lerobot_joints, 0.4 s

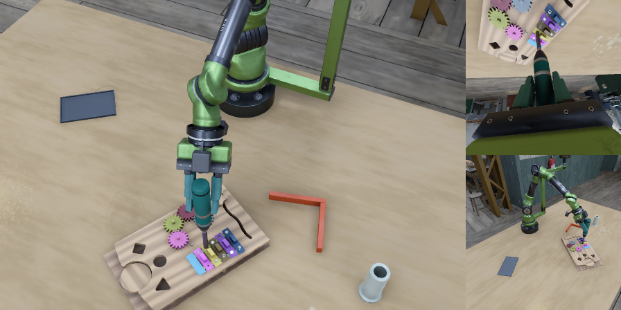R joints -51 17 -45 108 -137 -33 156, 482 124 194, 53 18 -83, -30 95 1, 37. Camera 936 397 993, -57 -26 -78, -42 91 0
{"j1.pos": -51.3, "j2.pos": 17.3, "j3.pos": -44.7, "j4.pos": 108.3, "j5.pos": -136.6, "j6.pos": -33.2, "j7.pos": 156.1, "grip.pos": 39}

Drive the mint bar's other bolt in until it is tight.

{"j1.pos": -52.5, "j2.pos": 17.2, "j3.pos": -45.5, "j4.pos": 108.5, "j5.pos": -137.8, "j6.pos": -32.9, "j7.pos": 157.3, "grip.pos": 0}
